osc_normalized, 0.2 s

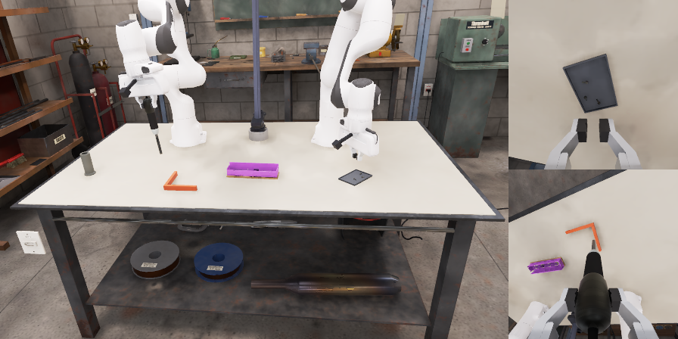R 519 -328 328, 5 11 -99, -31 -94 -12, 35. L 446 433 95, 0 0 -100, -87 -50 0, 14. Camera 1770 240 674, -89 -14 -43, -13 99 -5

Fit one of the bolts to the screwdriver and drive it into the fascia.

[-0.017, 0.290, 0.009, 0.031, -0.001, 0.049, 0.99, 0.000, 0.000, 0.000, 0.000, 0.000, 0.000, 0.66]
